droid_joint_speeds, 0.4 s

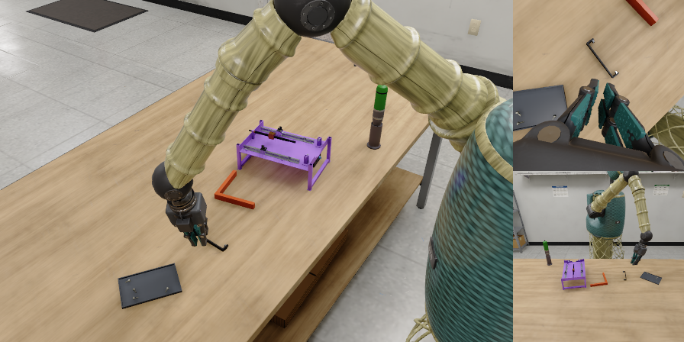R joints 135 -16 1 104 -6 -37 101, 709 -158 110, -7 -27 -96, -99 -7 10, 12. Torso joints 609. Base. Camera 414 646 946, 14 -78 -61, -99 -15 -3

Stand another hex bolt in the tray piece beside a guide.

[-0.28, 0.03, 0.20, -0.41, -0.36, -0.22, 1.02, 0.89, 0.000, 0.000, 0.000, 0.000]
